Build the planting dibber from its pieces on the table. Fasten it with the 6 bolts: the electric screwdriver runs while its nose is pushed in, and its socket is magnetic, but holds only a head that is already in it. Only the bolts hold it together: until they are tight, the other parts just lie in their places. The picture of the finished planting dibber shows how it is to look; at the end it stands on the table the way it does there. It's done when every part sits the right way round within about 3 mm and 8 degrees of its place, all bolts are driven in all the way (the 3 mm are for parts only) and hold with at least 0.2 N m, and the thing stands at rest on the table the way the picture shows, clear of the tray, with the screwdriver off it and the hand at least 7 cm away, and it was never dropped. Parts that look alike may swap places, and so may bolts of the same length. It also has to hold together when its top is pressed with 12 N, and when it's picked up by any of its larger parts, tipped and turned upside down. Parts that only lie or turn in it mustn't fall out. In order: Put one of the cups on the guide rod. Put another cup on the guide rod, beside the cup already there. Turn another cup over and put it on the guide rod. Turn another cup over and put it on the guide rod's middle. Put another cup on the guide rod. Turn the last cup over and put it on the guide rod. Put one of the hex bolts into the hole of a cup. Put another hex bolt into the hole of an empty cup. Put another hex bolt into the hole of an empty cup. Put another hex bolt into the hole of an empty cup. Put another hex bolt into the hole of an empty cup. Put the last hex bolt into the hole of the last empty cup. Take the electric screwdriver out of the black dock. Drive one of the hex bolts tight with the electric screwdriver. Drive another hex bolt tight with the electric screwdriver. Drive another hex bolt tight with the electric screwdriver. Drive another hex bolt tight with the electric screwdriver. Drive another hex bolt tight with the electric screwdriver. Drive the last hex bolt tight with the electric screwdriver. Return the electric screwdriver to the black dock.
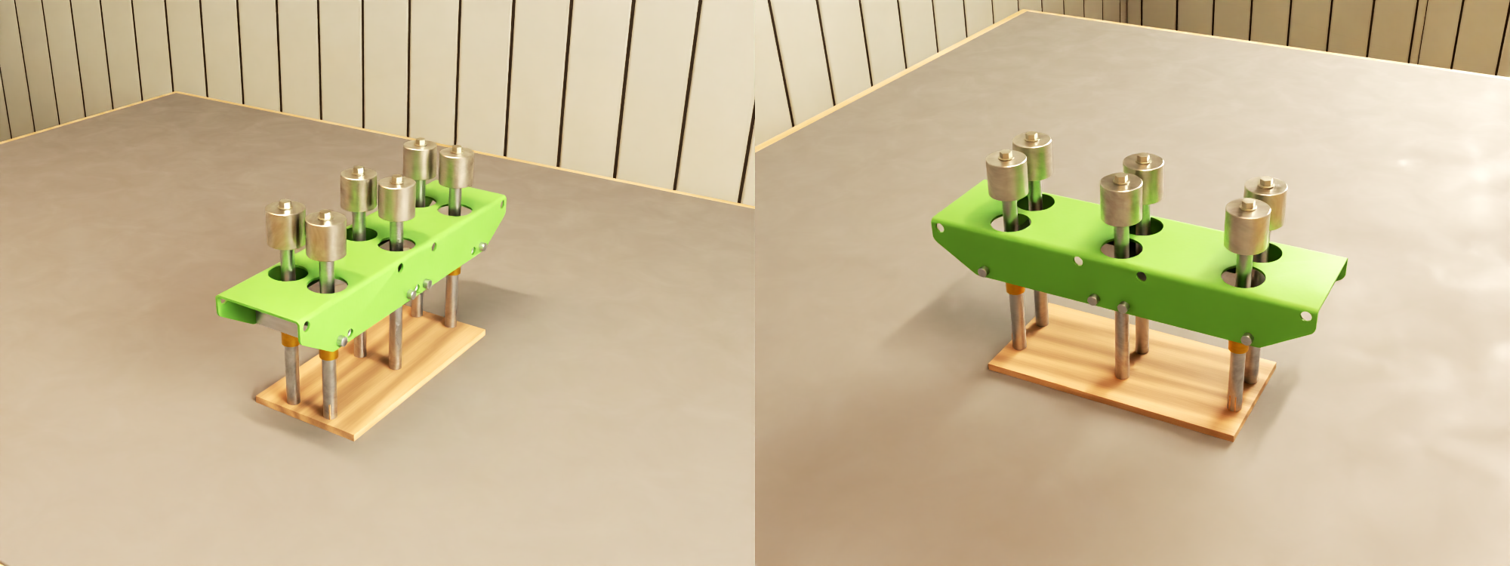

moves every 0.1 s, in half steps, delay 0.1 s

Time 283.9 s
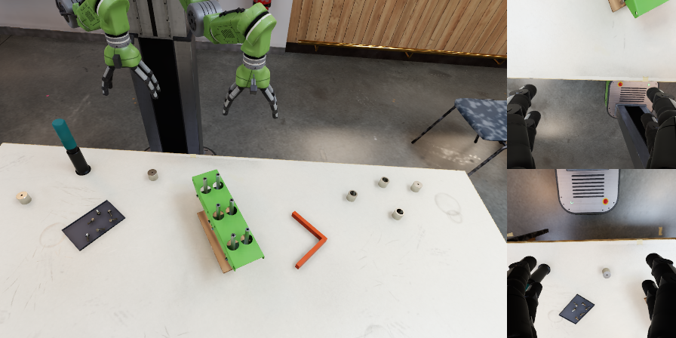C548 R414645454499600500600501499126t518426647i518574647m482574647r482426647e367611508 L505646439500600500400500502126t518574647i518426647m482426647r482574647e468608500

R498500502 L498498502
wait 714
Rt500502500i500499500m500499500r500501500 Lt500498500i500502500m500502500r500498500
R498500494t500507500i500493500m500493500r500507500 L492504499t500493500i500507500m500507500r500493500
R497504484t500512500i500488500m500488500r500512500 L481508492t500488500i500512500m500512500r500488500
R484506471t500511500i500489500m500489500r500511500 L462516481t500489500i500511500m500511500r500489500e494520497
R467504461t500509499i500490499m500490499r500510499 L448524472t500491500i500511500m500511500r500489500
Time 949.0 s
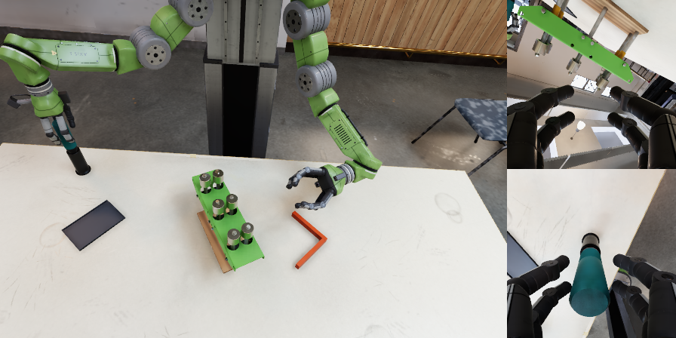C548 R368669425501600500467501594051t518466647i518534646m482534647r482466646e431617465 L541671379413501451543550424042t518529647i518471647m482471646r482529647e555630462

R500536502e502522502
R500518500 Le504492496
hold
hold
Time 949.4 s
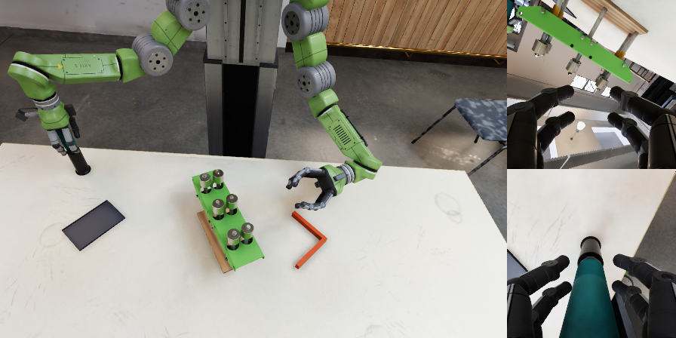C548 R368678425501600500467501594051t518466647i518534646m482534647r482466646e432622466 L541671379413501451543550425042t518529647i518471647m482471646r482529647e555631462

hold
hold
hold
hold
hold
R500500502
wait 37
R500502502
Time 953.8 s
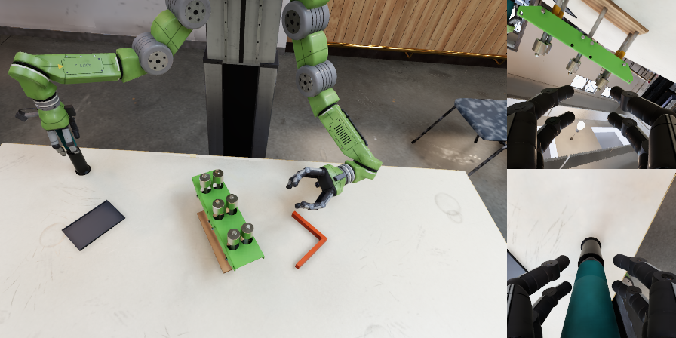C548 R367678425501600499467501594051t518466647i518534646m482534647r482466646e432621466 L541671379413501451543550424042t518529647i518471647m482471646r482529647e555630462

R500510502
R500516502
R502516502
hold
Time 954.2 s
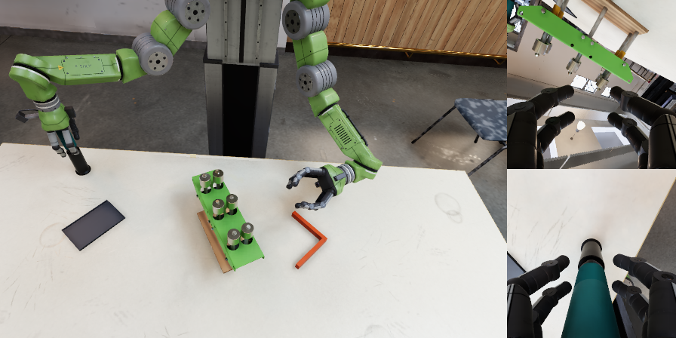C548 R367679425500600499467501594051t518466647i518534646m482534647r482466646e432621466 L541671379413501451543550424042t518529647i518471647m482471646r482529647e555630462

R504512504t500501500i500499500
R502510504t500505500i500495500m500495500r500505500
hold
Rt500506500i500495500m500495500r500505500
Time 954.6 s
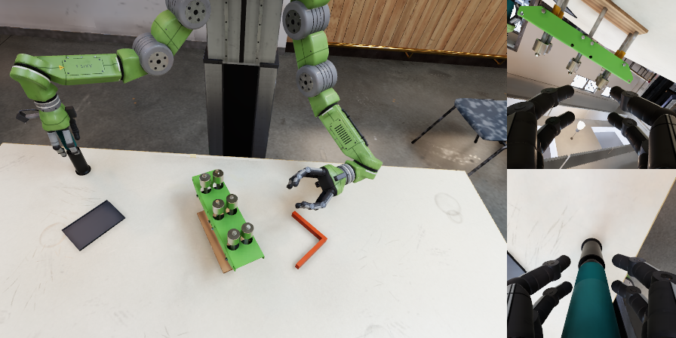C548 R367679425500600499467501594047t518469647i518532647m482532647r482468646e432622466 L541671379413501451542550424042t518529647i518471647m482471646r482529647e555630462

R502508504t500506500i500495500m500495500r500505500
Rt500506500i500495500m500495500r500505500
R502506504t500506500i500495500m500495500r500505500
Rt500506500i500495500m500495500r500505500
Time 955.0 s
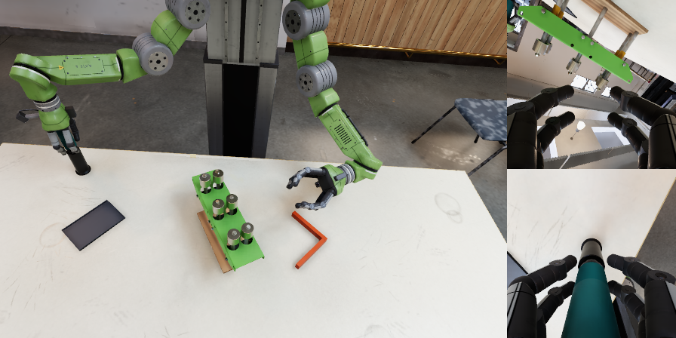C548 R367679425500600499467501594033t518476647i518526647m482526647r482474646e432622466 L541671379413501451542550424042t518529647i518471647m482471646r482529647e555630462

Rt500506500i500495500m500495500r500505500
Rt500506500i500495500m500495500r500505500
Rt500506500i500495500m500495500r500505500
Rt500506500i500495500m500495500r500505500
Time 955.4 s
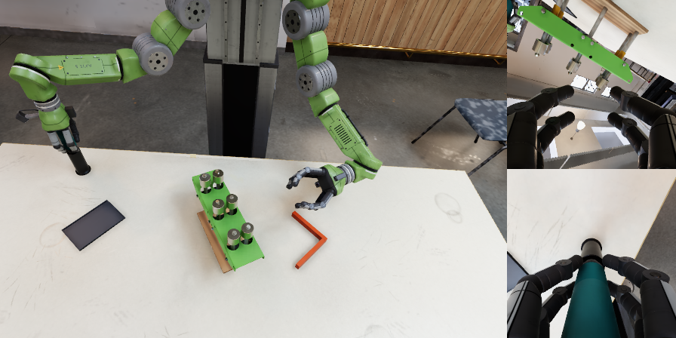C548 R367679425500600499467501594021t518483647i518520647m482520647r482480646e432622466 L541671379413501451543550424042t518529647i518471647m482471646r482529647e555630462

Rt500500499i500495500m500495500r500505500
Ri500495500m500495500r500505500
Rt500499499i500499500m500499500r500505500
R502508504t500507498i500493497m500493497r500507497
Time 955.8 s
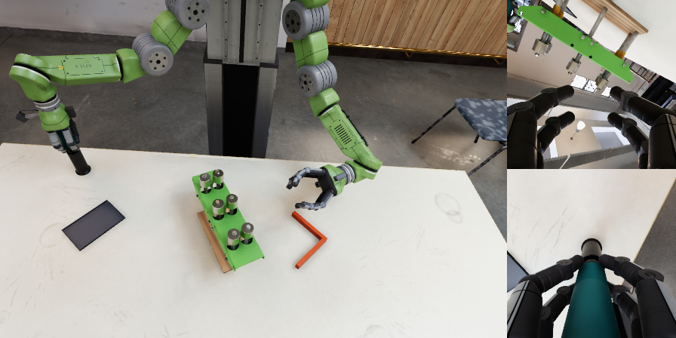C548 R367679425500600499467501594016t518484647i518516647m482516647r482484647e432622466 L541671379413501451543550424042t518529647i518471647m482471646r482529647e555630462

Rt500516494i500482492m500482492r500518492
Rt500523490i500471485m500471485r500529485
R502508504t500522489i500470484m500471484r500529484
hold
hold
